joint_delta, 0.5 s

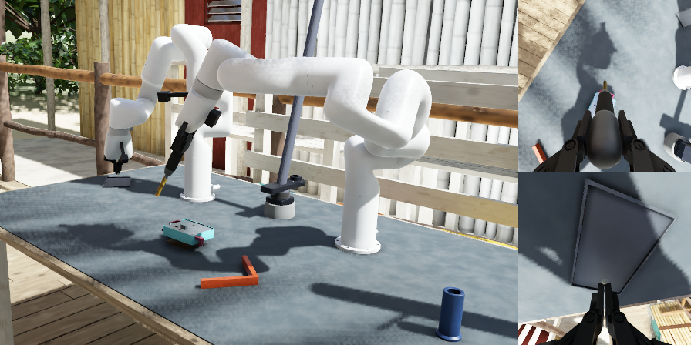R joints 57 -1 -137 153 -32 15 -120, 134 -718 56, -9 -24 -97, 94 -34 0, 2. L joints 126 -61 -67 127 -53 60 16, 414 -1 288, 9 -47 -88, -89 -44 14, 35. Camera 1287 1016 518, -74 -64 -22, -66 75 4

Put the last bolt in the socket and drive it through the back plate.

R713722440545923703210498 L499499501501500499500465
